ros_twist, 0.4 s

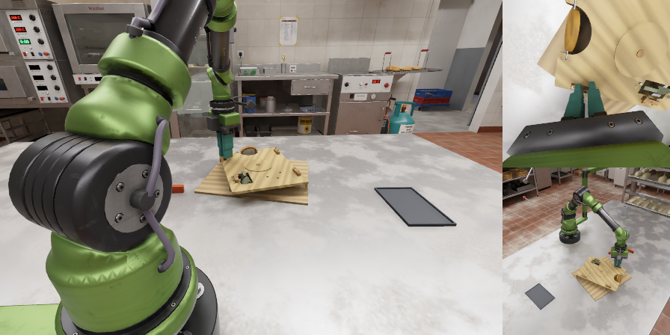R 478 -64 58, 0 0 -100, -79 -62 0, 12. Camera -174 -122 314, 90 -2 -43, -3 -100 -1

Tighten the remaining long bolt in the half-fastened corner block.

twist: {linear: {x: 0.004, y: -0.002, z: 0.000}, angular: {x: 0.00, y: 0.00, z: 0.00}}
gripper: {position: 0.020}
